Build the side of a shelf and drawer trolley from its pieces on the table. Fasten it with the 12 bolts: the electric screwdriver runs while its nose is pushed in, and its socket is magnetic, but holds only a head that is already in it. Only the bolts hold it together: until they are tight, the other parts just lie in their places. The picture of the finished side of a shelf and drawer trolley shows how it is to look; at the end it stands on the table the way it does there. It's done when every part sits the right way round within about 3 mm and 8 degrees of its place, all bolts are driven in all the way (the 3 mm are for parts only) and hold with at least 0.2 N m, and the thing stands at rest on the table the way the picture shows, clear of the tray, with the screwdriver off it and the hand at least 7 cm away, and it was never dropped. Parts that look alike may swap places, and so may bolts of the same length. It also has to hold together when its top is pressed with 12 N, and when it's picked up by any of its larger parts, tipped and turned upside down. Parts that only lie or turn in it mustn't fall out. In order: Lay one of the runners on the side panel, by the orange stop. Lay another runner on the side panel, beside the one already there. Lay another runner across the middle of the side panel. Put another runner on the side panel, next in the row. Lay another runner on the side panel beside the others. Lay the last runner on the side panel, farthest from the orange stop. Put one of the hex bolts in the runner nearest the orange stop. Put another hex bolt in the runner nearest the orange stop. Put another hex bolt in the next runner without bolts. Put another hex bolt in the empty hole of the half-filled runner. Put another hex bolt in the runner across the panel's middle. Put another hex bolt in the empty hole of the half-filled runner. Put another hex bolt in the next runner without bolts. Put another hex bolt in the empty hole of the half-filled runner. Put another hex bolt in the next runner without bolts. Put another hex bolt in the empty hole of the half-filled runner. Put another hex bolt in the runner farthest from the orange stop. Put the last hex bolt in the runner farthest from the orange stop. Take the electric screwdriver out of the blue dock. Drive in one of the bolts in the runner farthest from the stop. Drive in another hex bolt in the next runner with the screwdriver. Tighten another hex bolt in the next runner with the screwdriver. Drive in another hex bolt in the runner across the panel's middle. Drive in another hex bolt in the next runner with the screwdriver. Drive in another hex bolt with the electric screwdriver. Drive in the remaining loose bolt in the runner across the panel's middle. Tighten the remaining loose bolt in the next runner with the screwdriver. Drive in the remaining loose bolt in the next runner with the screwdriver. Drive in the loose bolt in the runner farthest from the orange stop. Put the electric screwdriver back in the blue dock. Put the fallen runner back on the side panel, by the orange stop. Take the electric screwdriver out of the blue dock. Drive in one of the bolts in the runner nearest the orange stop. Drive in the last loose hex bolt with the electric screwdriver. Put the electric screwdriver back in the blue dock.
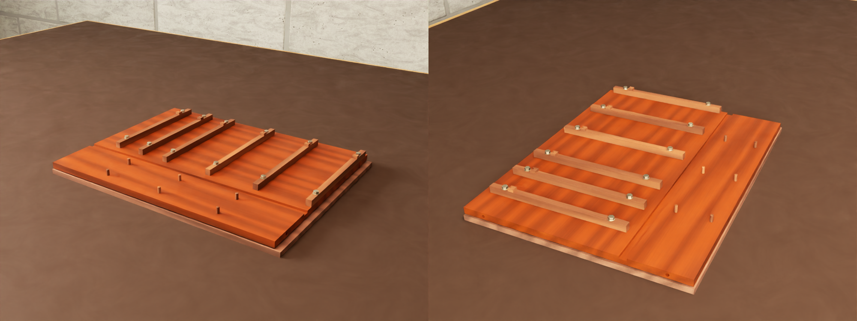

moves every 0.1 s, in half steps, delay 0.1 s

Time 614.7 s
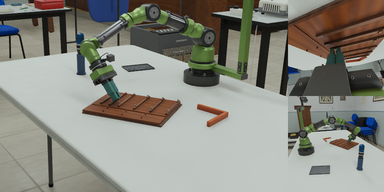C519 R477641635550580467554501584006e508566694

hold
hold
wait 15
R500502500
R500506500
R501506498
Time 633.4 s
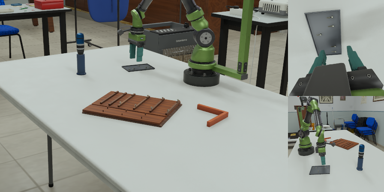C519 R494637774497600499547500412060e534528730

R516502511501508496500
hold
hold
hold
hold
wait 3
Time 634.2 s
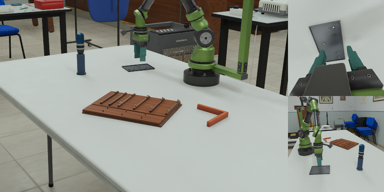C519 R498637777499600500540500409060e533528730

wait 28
R502510494500500500473
R507526483
R511536476500500500460
R513538477501500498460
R512532480501500498471
R507524489
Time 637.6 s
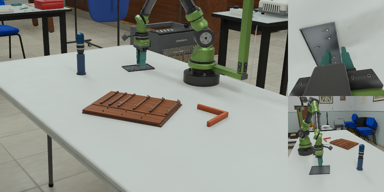C519 R500644773500600500540500409023e531529730

R503516497
R501508498
hold
hold
hold
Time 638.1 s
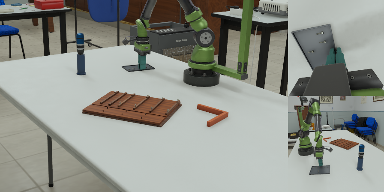C519 R501648771500600500540500409007e529530730

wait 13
R499500504
R498502506
R499504504
R499506502
R498506499
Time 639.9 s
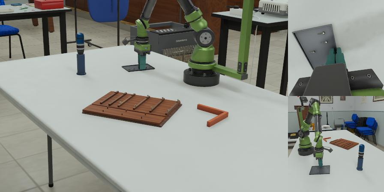C519 R501649772500600500540500408007e528531730

R498506499
hold
R498506499500500500493
hold
hold
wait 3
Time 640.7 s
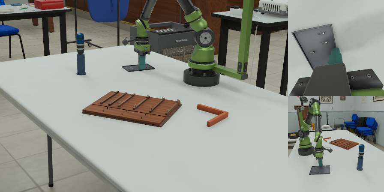C519 R501649772500600500540500408000e528531731

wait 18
R496506501502502501500
R489506501502514501500
R481504501502526501500
R474504503501532502500
R474504505500536500500
R471506509500538500500e478516496
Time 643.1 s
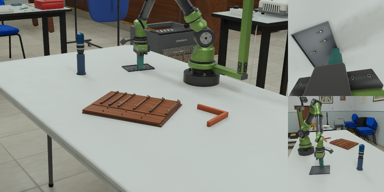C519 R498648772500600500525500403000e526532729

R470504510501536502500
R475504510501536502500
R477500508502536501500
R479500507502532501500
R484500506500526500500
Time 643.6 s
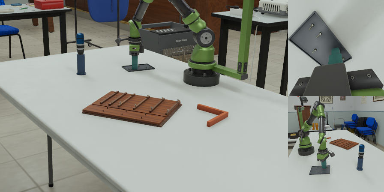C519 R491649774500600500491500400000e520537727

R493500504500514500500
hold
hold
hold
hold
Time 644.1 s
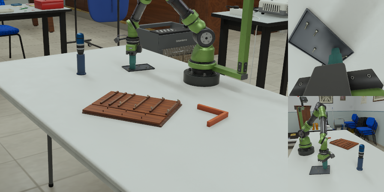C519 R489649775500600501479501402000e518539726

hold
hold
hold
hold
hold
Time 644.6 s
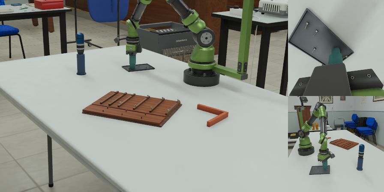C519 R489649775500600501479501402000e518539726

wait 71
R500500500500500500514
R500500500500500500508
hold
hold
hold
hold
hold
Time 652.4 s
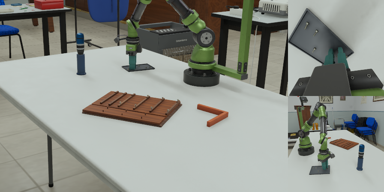C519 R489649775500600501479501402014e518539726

hold
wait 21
R500498500
R500490500
R500480500500500500503
R498462499499494498500
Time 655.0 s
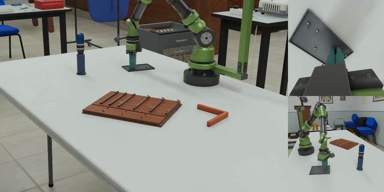C519 R489647775500600500479501402006e520538725

R498446499500486494500
R498456499499478489500
R499474502498470485500
R501490504499468481500
R499496504501468482503
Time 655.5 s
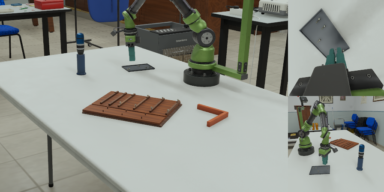C519 R489638775512599501501501400008e521536724

R498498501501466482500
R498498501503466482500
R498498501505466483500
R498498501504466485503
R498498501504466485500
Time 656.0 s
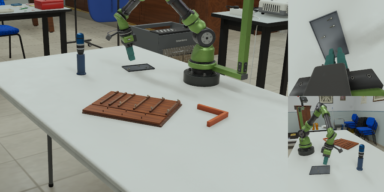C519 R489637776525596509530501405014e518539723

R498498501507466483500
R498498499509466484500
R498498501510466486500
R496498501510468486500
R496500501510468486505
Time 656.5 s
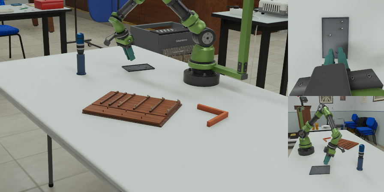C519 R488636776534590527561501421014e516542717

R496500501512466487500
R498498501514466487500
R496498501513466489500
R496498499513466489504
R496500499515468490497
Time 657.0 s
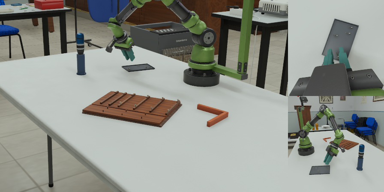C519 R486636776532583546581501442019e517543711

R494502498515468492500
R497506497514468494500
R497512497514468494500
R496522499512474495500e499516473
R496530499509482496500
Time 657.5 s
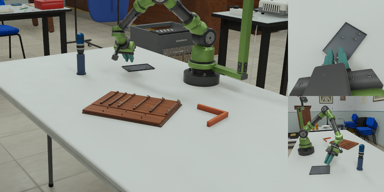C519 R485639776520572566596500471016e518546700

R499522498
R501508498502496501500
hold
hold
hold
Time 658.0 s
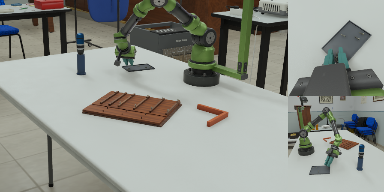C519 R485642776517571569597501475016e518548697

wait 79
R500504500500502500496
R499518496500506500500
R500526494500508500500
R499518496500506500506
hold
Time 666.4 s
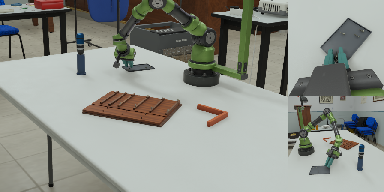C519 R485645775520571568596501471012e515551697

R500500500
hold
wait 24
R504500499
R508500500
R510500501
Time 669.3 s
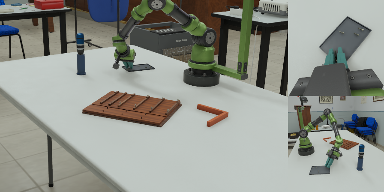C519 R486646775520571568596501471012e515551697

R511502499
R509502498
R509500498
R508498500
R508500500
